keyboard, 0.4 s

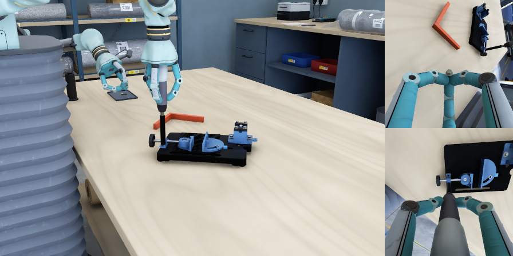R -84 267 981, 1 100 1, 74 0 -68, 21, tips 0 -20 146, 15 11 145, -15 7 145. L -247 331 1320, 53 66 -53, 47 -75 -47, 0, tips 0 9 132, 8 -4 132, -5 -3 132. Base. Camera 438, 0 34 94, 100 1 0

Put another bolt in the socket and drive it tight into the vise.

R> r1 x15 L> middle -1 0 1
